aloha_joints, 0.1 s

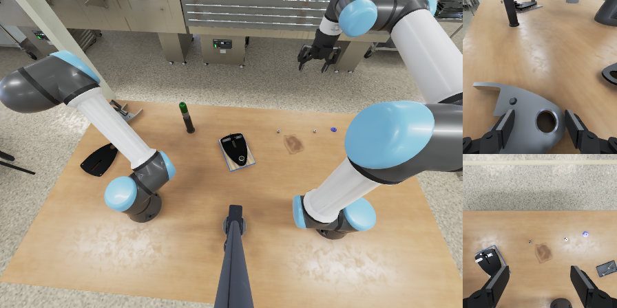R joints 1 7 80 87 90 1, 600 -277 365, 1 1 -100, 0 -100 -1, 85. L joints -52 43 79 75 76 12, 532 716 32, -24 -70 -67, -94 34 -2, 72. Camera -95 5 846, 48 4 -88, 8 -100 0
[-0.911, 0.755, 1.373, 1.317, 1.327, 0.203, 0.84, 0.016, 0.117, 1.403, 1.521, 1.570, 0.015, 1.00]

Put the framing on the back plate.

[-0.911, 0.744, 1.369, 1.302, 1.326, 0.203, 0.73, 0.015, 0.116, 1.404, 1.521, 1.570, 0.015, 1.00]
